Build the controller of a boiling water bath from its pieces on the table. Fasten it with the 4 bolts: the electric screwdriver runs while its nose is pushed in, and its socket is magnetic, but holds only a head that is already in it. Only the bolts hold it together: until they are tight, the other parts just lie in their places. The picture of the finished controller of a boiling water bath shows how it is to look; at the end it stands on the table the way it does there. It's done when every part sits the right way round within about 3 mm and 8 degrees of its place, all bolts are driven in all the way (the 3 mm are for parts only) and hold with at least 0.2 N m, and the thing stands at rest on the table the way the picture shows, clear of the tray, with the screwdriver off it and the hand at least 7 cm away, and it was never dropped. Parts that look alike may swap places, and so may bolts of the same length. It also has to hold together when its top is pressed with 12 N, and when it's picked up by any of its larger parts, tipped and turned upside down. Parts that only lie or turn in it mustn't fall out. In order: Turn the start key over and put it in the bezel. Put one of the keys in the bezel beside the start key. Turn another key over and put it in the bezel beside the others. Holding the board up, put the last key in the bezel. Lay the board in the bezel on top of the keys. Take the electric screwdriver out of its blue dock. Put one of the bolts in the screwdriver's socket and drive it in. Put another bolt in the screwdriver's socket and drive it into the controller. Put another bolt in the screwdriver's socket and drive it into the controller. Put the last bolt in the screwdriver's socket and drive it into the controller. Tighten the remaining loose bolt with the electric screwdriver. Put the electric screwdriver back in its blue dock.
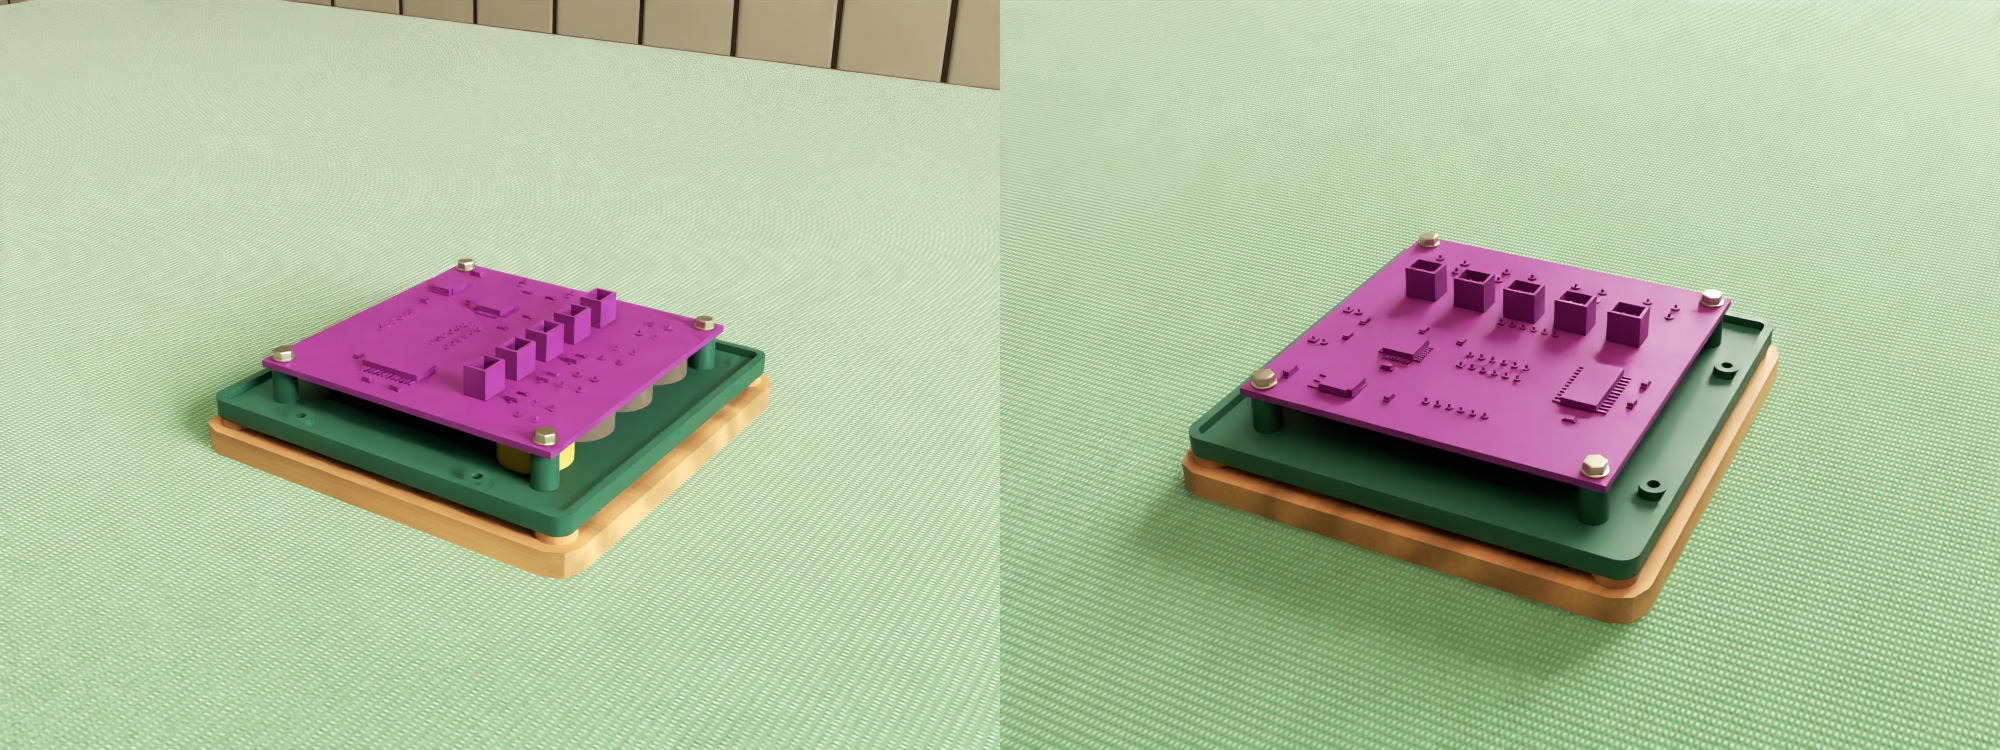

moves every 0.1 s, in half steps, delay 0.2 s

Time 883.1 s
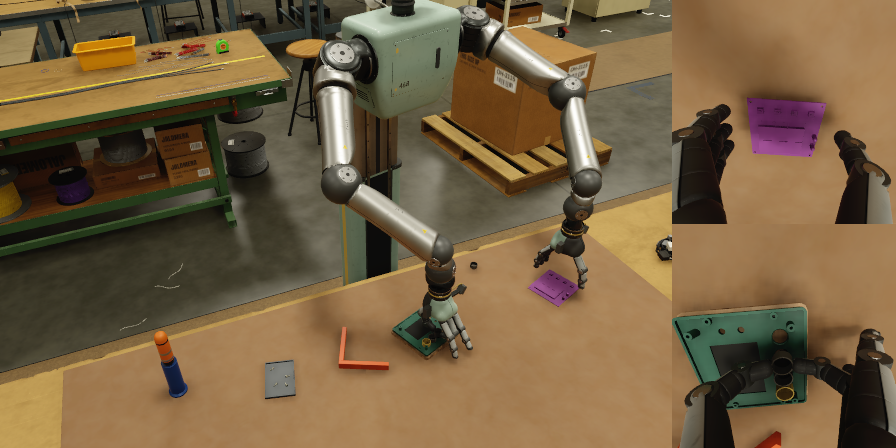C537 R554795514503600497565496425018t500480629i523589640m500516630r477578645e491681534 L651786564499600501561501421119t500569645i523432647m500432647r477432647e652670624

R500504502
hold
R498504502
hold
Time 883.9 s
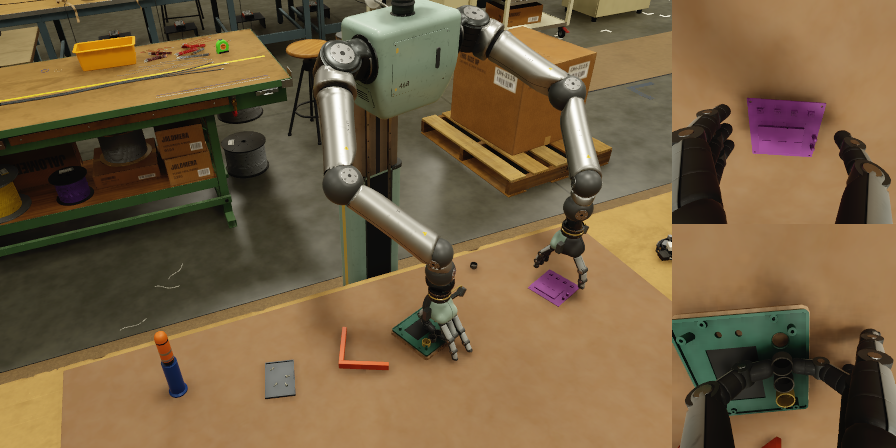C537 R554797514503600497565496424015t500481628i523589640m500514630r477578645e492682535 L651786564499600501561501421119t500569645i523432647m500432647r477432647e652670624

Rm500493497
Rt500504499
hold
Rt500504498
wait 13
R500498502
Rt500502499m500496498
Rt500501500m500499500
Rt500499500m500501500
hold
Rt500498500m500502500
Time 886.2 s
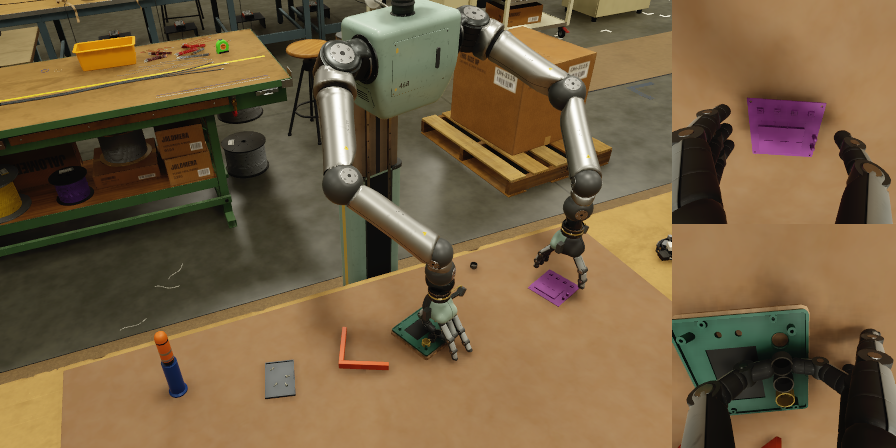C537 R554797514503600497565496425014t500482629i523589640m500514631r477578645e492682534 L651786564499600501561501421119t500569645i523432647m500432647r477432647e652670624

Rt500498500m500502500
Rt500494501m500505500
Rt500491501i500507495m500507500r500512494
Rt500491501i500506496r500517491
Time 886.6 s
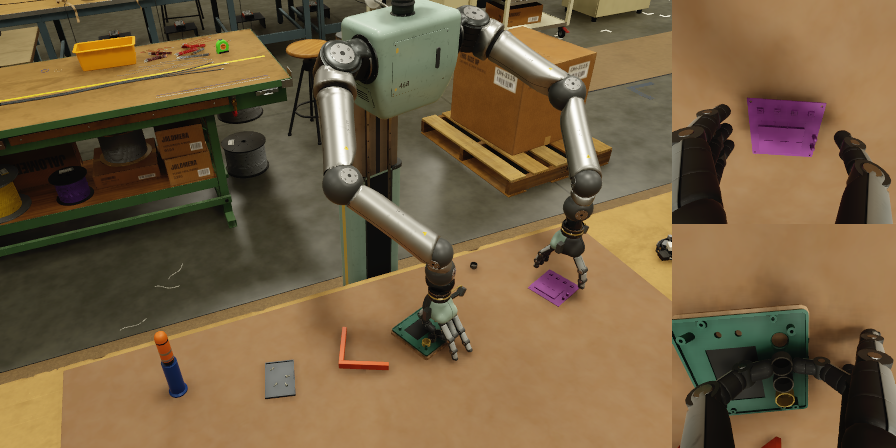C537 R554797514503600497565496425017t500480629i523589640m500516631r477578645e492682535 L651786564499600501561501421119t500569645i523432647m500432647r477432647e652670624

Rt500492501i500510492m500504500r500518488
Ri500508493m500503500r500511492
R500498500t500497500
Rt500499500i500505496m500502500r500505496
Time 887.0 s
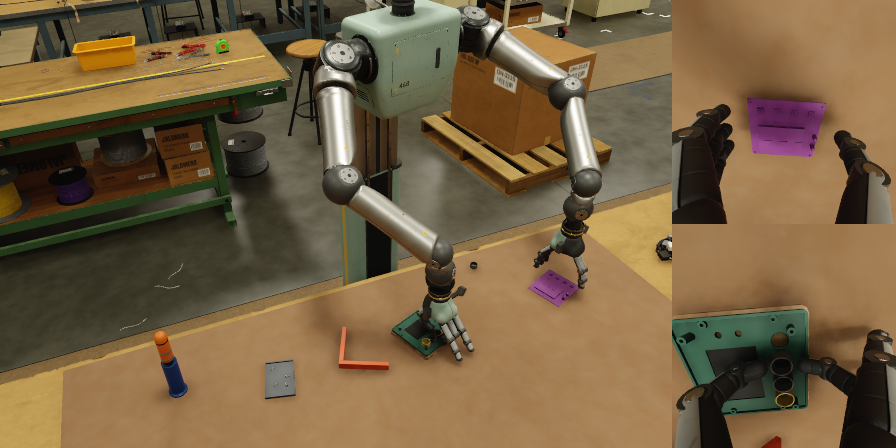C537 R554796514503600497565496425031t500473629i523595636m500521630r477594636e492682534 L651786564499600501561501421119t500569645i523432647m500432647r477432647e652670624

Rt500501500
Rt500504500
Rt500505500r500504496
R498496502t500502500
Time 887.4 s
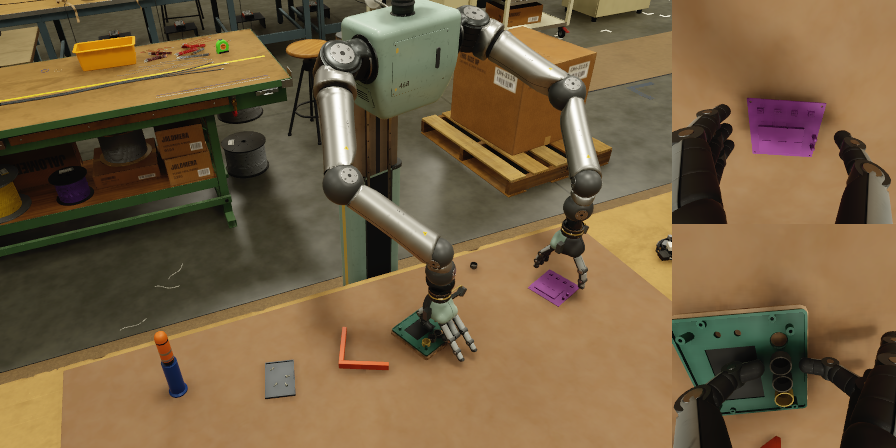C537 R554796514503600497565496424035t500470629i523603629m500523630r477598633e492682534 L651786564499600501561501421119t500569645i523432647m500432647r477432647e652670624

R498490502t500502499i500499501m500497499r500502498
R498482502t500503499i500495504m500493498r500499501
R498478500i500493506r500496504
R498478500t500501500i500501499m500502501r500505495
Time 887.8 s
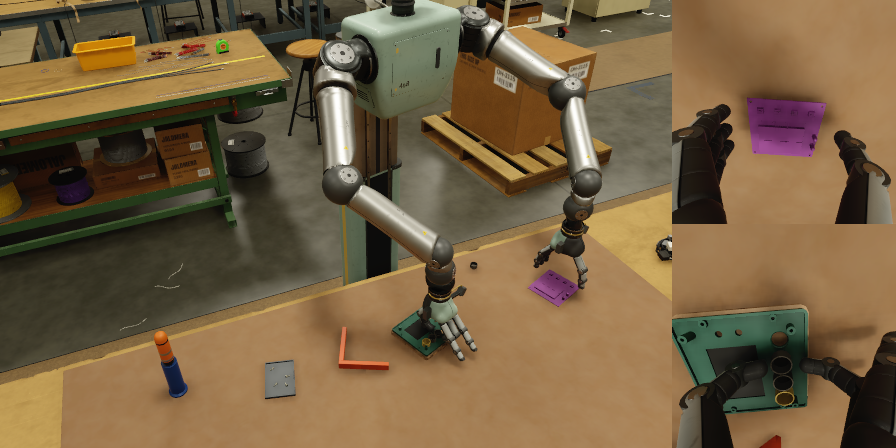C537 R554796514503600497565496425031t500474629i523603629m500523630r477599633e492682534 L651786564499600501561501421119t500569645i523432647m500432647r477432647e652670624

R500482500r500505495
R500488502r500506495
Ri500502498
hold
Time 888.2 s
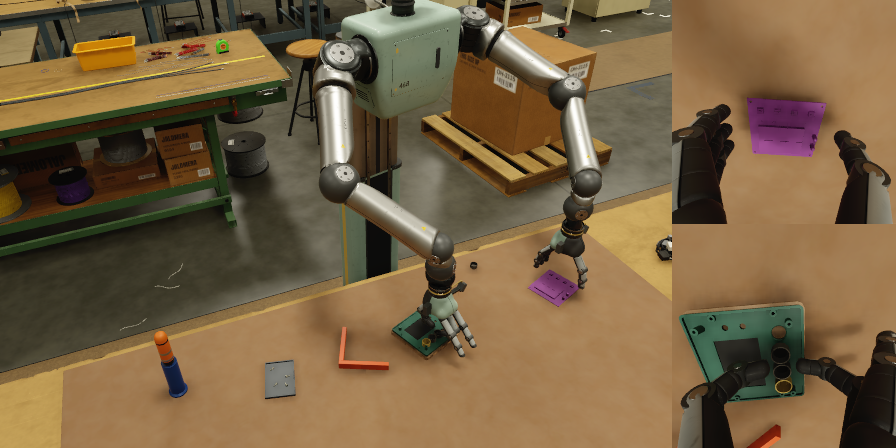C537 R554792514503600497565496425027t500476629i523600631m500521630r477600631e490680533 L651786564499600501561501421119t500569645i523432647m500432647r477432647e652670624

hold
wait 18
L500506502
L500522504500498500500
L501532506
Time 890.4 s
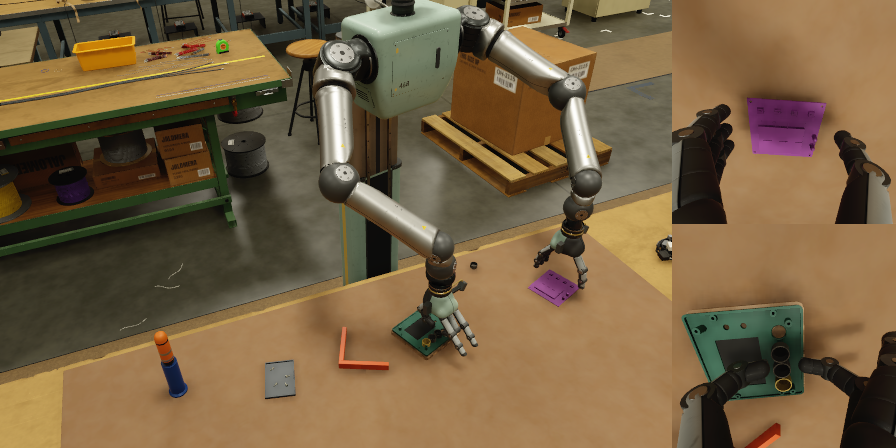C537 R554791514503600497565496425029t500476628i523602629m500523630r477603629e490680533 L651786564499600501561501421119t500569645i523432647m500432647r477432647e652670624

L500534504
L500530502
L498522502
L498512502
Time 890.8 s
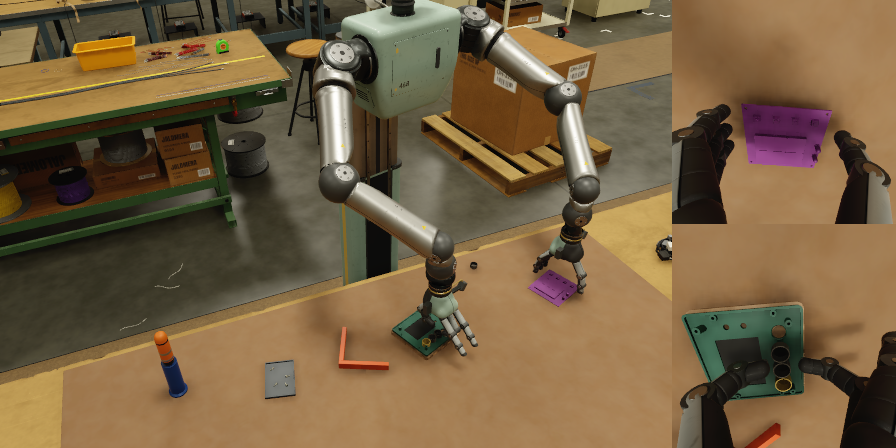C537 R554791514503600497565496425029t500476628i523602629m500523630r477603629e490680533 L651792564499600501562501421119t500569645i523432647m500432647r477432647e648674623

hold
L500500504
Lt500498500i500501500m500501500r500501500
Lt500495500i500505500m500505500r500505500
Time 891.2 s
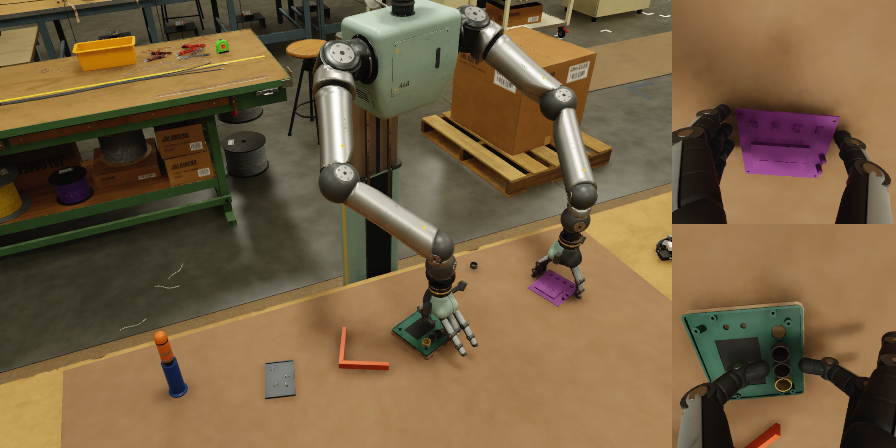C537 R554791514503600497565496425029t500476628i523602629m500523630r477603629e490680533 L651796565499600501562501421119t500569645i523432647m500432647r477432647e646677622

Lt500492500i500508500m500508500r500508500
Lt500490500i500510500m500510500r500510500
Lt500491500i500510500m500510500r500510500
Lt500497500i500499500m500499500r500499500
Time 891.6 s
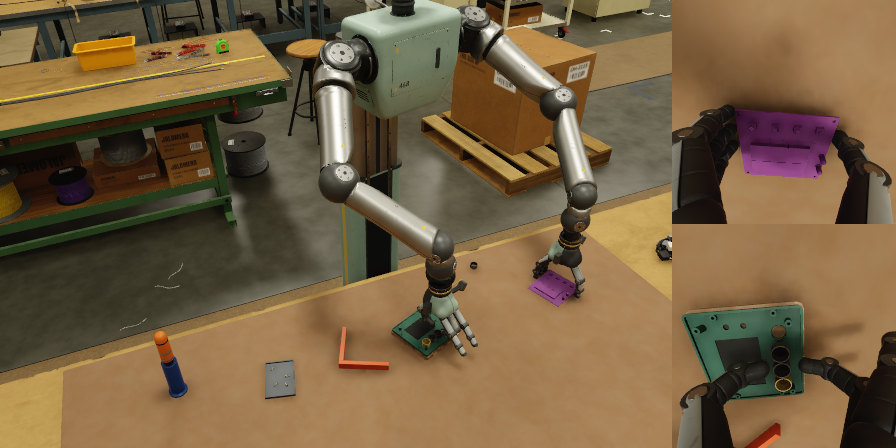C537 R554791514503600497565496425029t500476628i523602629m500523630r477603629e490680533 L651796565499600501562501421107t500564645i523439647m500439647r477439647e646677622

Lt500499501i500499500m500500501r500500501
Lt500493503i500502501m500503501r500503501
Lt500490503i500506501m500507501r500507501
Lm500506501
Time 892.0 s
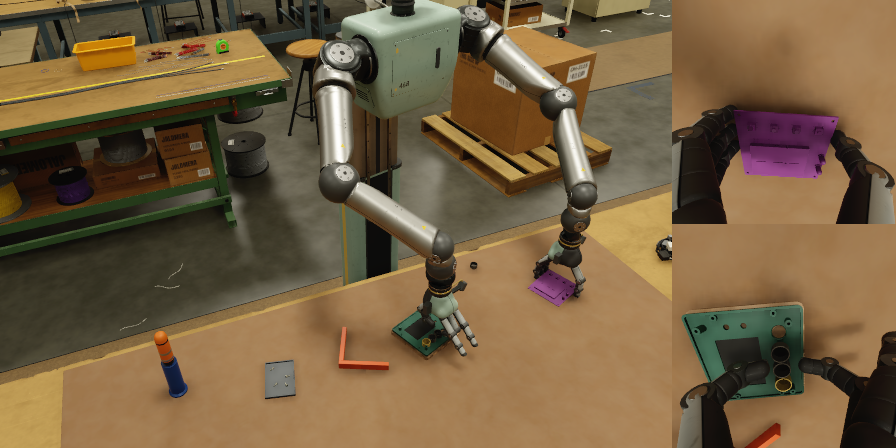C537 R554791514503600497565496425029t500476628i523602629m500523630r477603629e490680533 L651796565499600501562501421105t500563645i523440647m500440647r477440647e646677622

Lt500488501i500508500m500508500r500508500
hold
hold
L498496502t500487501i500505501m500506501
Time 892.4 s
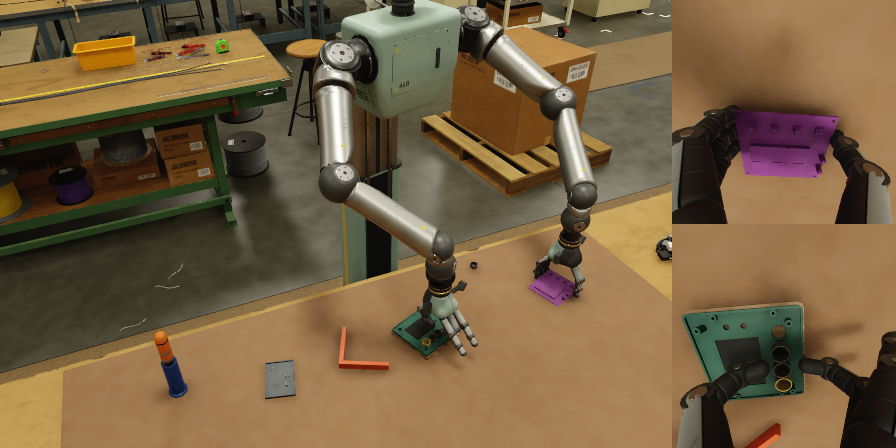C537 R554791514503600497565496425029t500476628i523602629m500523630r477603629e490680533 L651796565499600501562501421101t500562646i523443647m500443647r477442647e646677622

L498492502
L500486502
L500482502
L498476502t500488501r500508501
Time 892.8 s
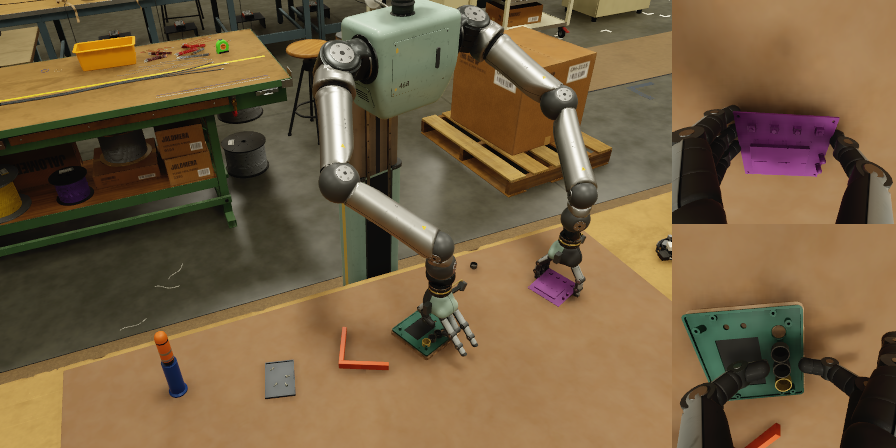C537 R554791514503600497565496425029t500476628i523602629m500523630r477603629e490680533 L651795565499600501562501421101t500561646i523443647m500442647r477442646e646676622

L498470502
L500472502i500503500r500509501
L498478504
hold
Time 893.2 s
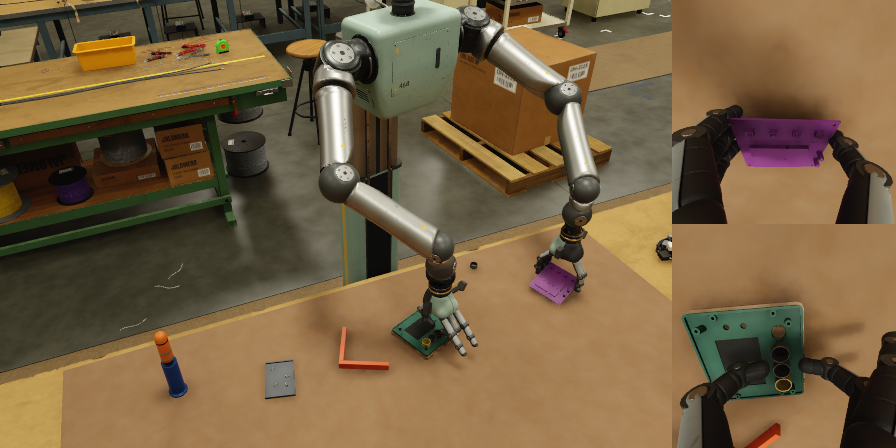C537 R554791514503600497565496425029t500476628i523602629m500523630r477603629e490680533 L651790564499600501562501421100t500561645i523445647m500443647r477441646e649673623

L500494502
hold
hold
hold
hold
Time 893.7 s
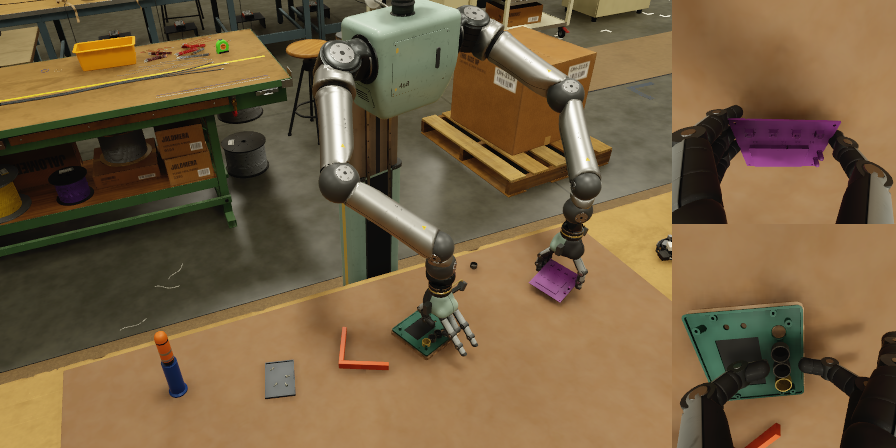C537 R554791514503600497565496425029t500476628i523602629m500523630r477603629e490680533 L651788565499600501562501421100t500561645i523446647m500443647r477441646e651672624

hold
hold
hold
Lr500510501
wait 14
Lt500489501
hold
Li500501500
hold
hold
Li500502500
hold
hold
hold
Lr500511502
hold
hold
hold
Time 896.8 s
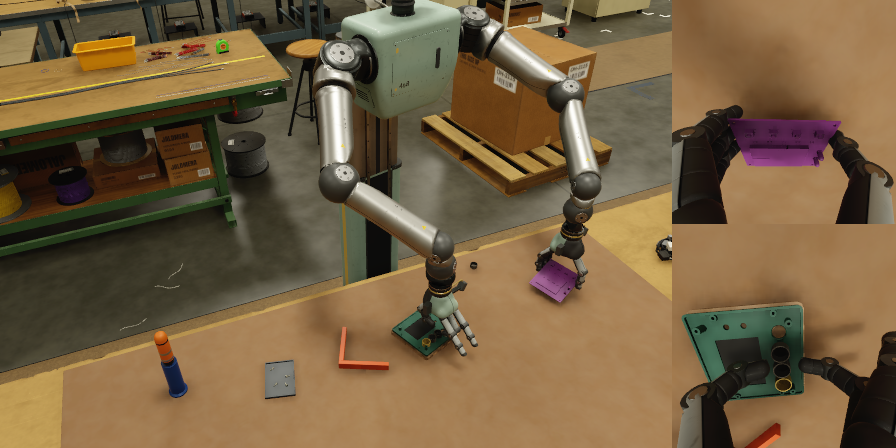C537 R554791514503600497565496425029t500476628i523602629m500523630r477603629e490680533 L651788565499600501562501421100t500561645i523446647m500443647r477442647e651672624

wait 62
Lt500490501
hold
hold
Lr500510501
hold
hold
hold
hold
hold
hold
hold
hold
hold
hold
hold
hold
hold
hold
hold
hold
hold
hold
hold
hold
hold
hold
hold
hold
hold
hold
hold
hold
hold
hold
hold
hold
hold
hold
hold
hold
hold
hold
hold
hold
hold
hold
hold
hold
hold
hold
hold
hold
hold
hold
hold
hold
hold
hold
hold
Lm500505500
hold
hold
hold
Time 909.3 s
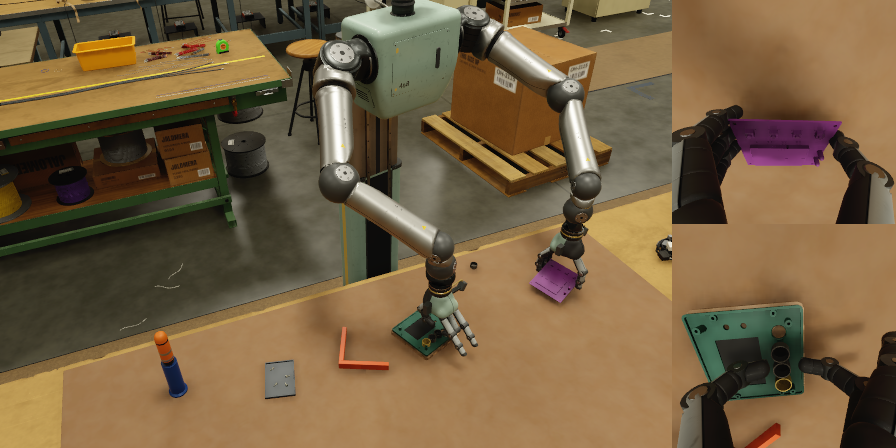C537 R554791514503600497565496425029t500476628i523602629m500523630r477603629e490680533 L651788565499600501562501421100t500561645i523446647m500443647r477442647e651672624

hold
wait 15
R500496502
R500484502
R502468504
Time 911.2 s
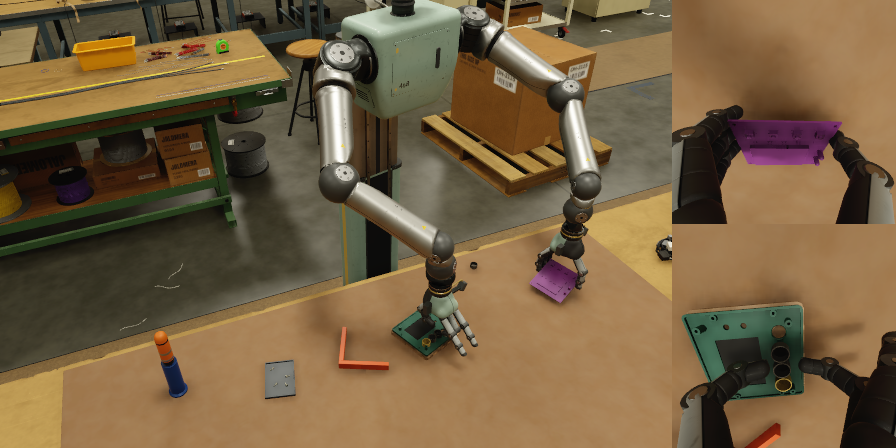C537 R554791514503600497565496425029t500476628i523602629m500523630r477603629e490680533 L651788565499600501562501421100t500561645i523446647m500443646r477442647e651672624

R510456517498496500500t500496500m500503500
R518450538500492500500
R531462561500486500500
R541482578500482500500
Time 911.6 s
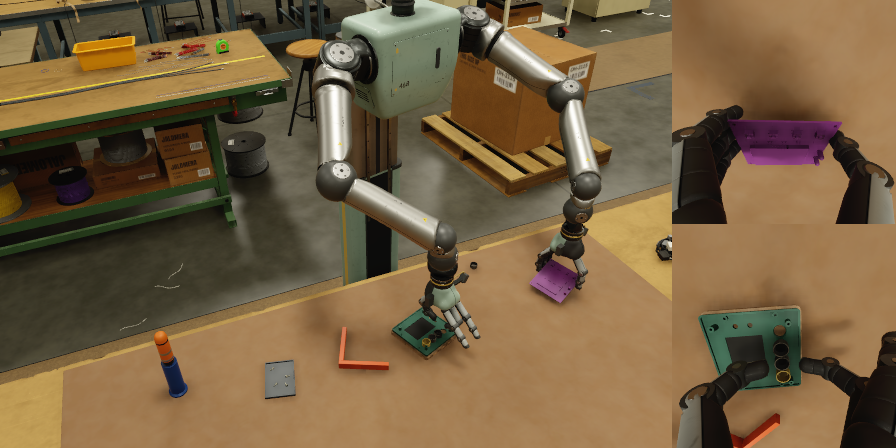C537 R555784516503600496567495426032t500475628i523602629m500524630r477603629e489677532 L651788564499600501562501421100t500561645i523446647m500443646r477442647e651672624

R546498588500482500500e543512505
R546502590500482500500t500500501
R544500588500482500500
R540498590500482500500
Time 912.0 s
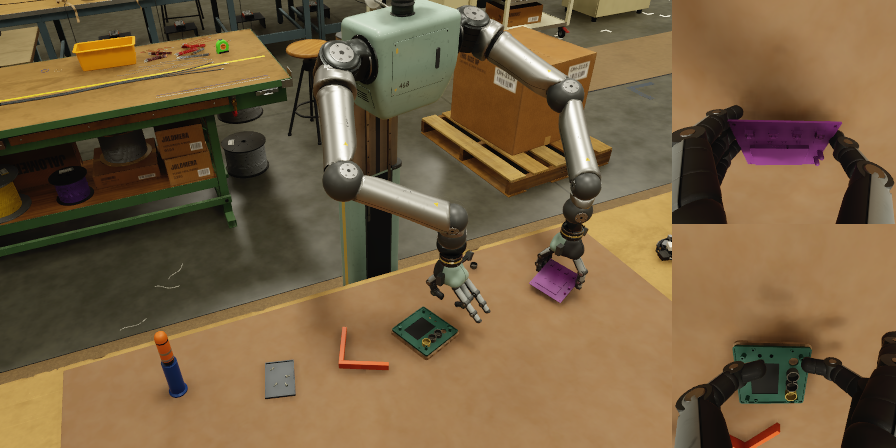C537 R563781531504600497575495434035t500472628i523602629m500526630r477603629e493678532 L651788565499600501562501421100t500561645i523446647m500443646r477442647e651672624

R542498590500482500500
R544500588500480500500
R546500588500480500500e563514523
R546500588500482500500 L498498502
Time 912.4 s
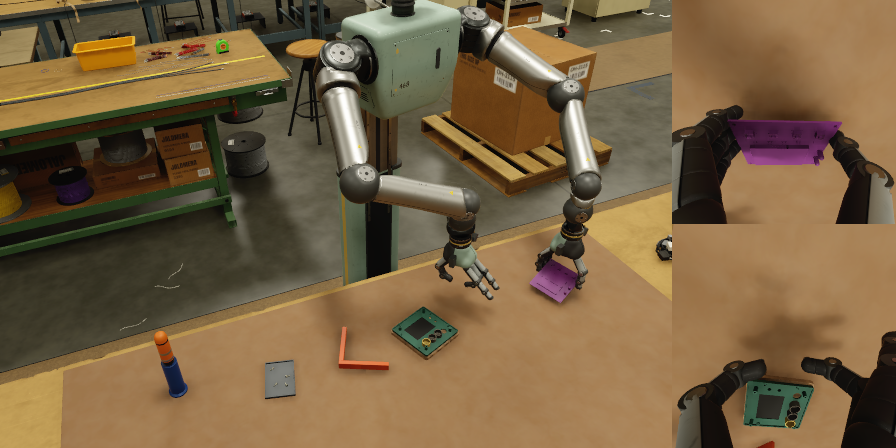C537 R574781552504600497584495446035t500472629i523602629m500526630r477603629e502682535 L651788565499600501562501421100t500561645i523446647m500443646r477442647e651672624

R546500588500482500500
R544500588500482500500
R543498586500482498500
R541502582500482498500e560508538
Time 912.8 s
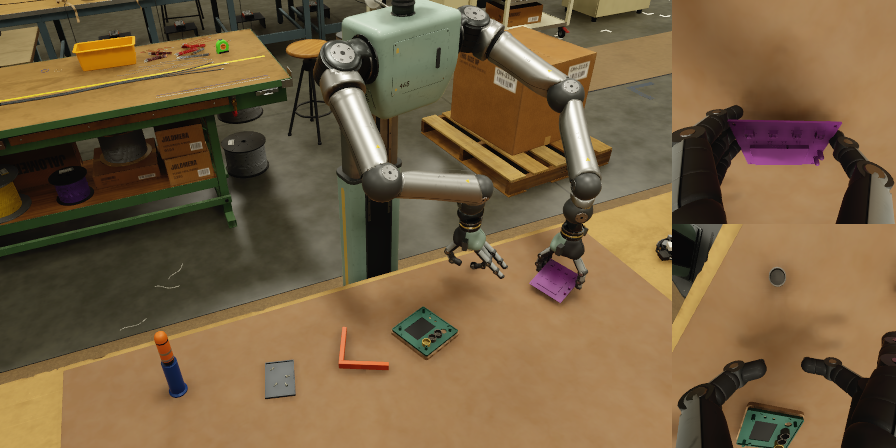C537 R584781571505600498591495459035t500472629i523602629m500526630r477603629e516686541 L651788565499600501562501421100t500561645i523446647m500443646r477442647e651672624

R531520567500484500500
R521536546500490500500
R509540525
R501532508
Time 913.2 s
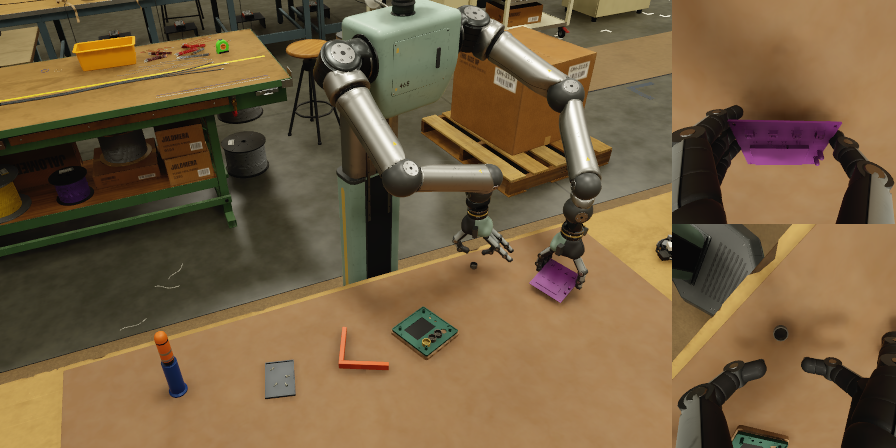C537 R592784587505600498595495470035t500472629i523602629m500526630r477603629e529689550 L652788565499600501562501421100t500561645i523446647m500443646r477442647e651672624

R498518500 Lm500506501
R498506500
hold
hold
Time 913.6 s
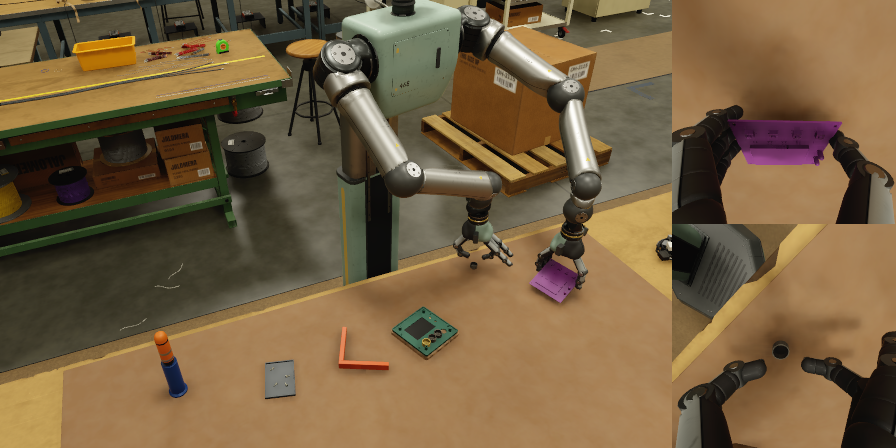C537 R593790589505600498596495471035t500472629i523602629m500526630r477603629e530692554 L651788565499600501562501421100t500561645i523446647m500443647r477442647e651672624

hold
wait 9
R496506500
R496518500
R496526500
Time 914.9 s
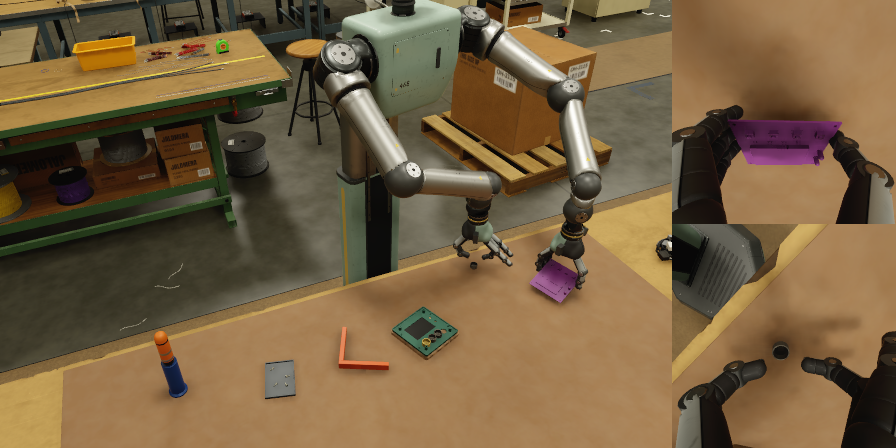C537 R593791589505600498596494471035t500472629i523602629m500526630r477603629e530692554 L651788565499600501562501421100t500561645i523446647m500444647r477442647e651672624

R498526500
R498524500
R498520498
R498514498
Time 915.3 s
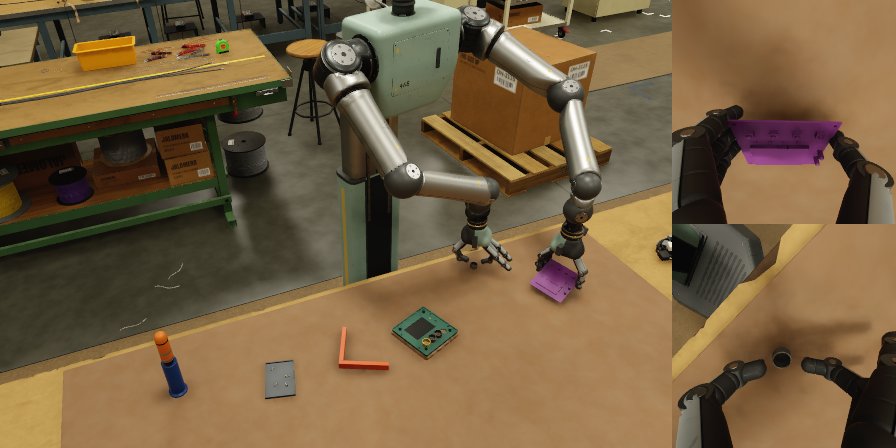C537 R593796589505600499596495471035t500472629i523602629m500526630r477603629e530694556 L651788565499600501562501421100t500561645i523446647m500444647r477442647e651672624

hold
hold
Rt500502500m500498500
Rt500505500m500495500
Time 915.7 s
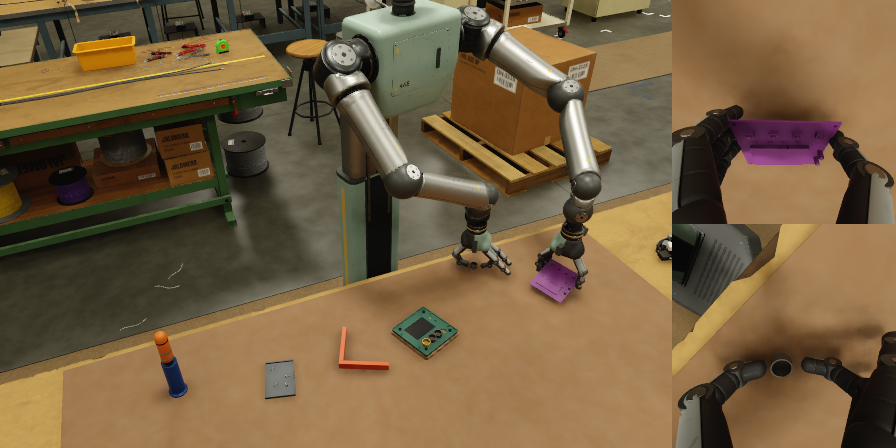C537 R593799588505600499596495471035t500472629i523602629m500526630r477603629e530695557 L651788565499600501562501421100t500561645i523446647m500444647r477442647e651672624

Rt500505500
Rt500504500m500495500
Rt500503500m500495500
Rm500495500
Rt500503499m500495500
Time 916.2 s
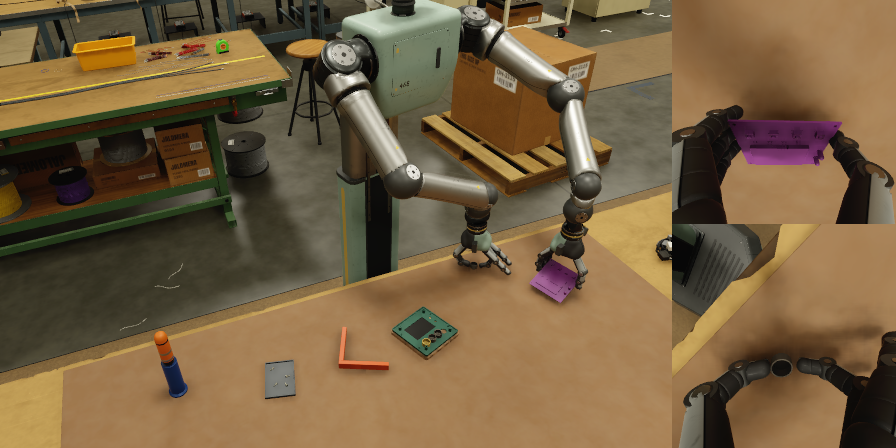C537 R593799588505600498596494471025t500477629i523602629m500520630r477603629e530695557 L651788565499600501562501421100t500561645i523446647m500444647r477442647e651672624

Rt500504499m500495500
Rt500500499m500499499
Rt500501499i500498502m500496498r500498501
Rt500502498i500494505m500494497r500494505
